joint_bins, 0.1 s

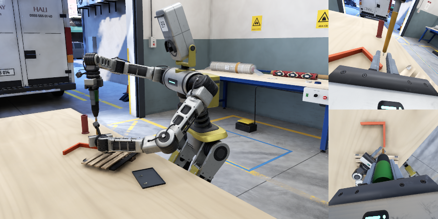R joints 102 24 -86 80 100 -101 87, 492 -101 1017, 0 0 -100, -51 -86 0, 37. L joints 45 16 -58 66 127 -50 91, 491 -90 833, 0 -99 -16, -100 0 0, 18. Torso joints 352. Base. Camera 666 1271 1306, -36 -90 -24, -93 37 -1

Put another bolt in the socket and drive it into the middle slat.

128 128 128 128 128 128 128 0 128 128 128 128 128 128 128 41 128 128 128 128
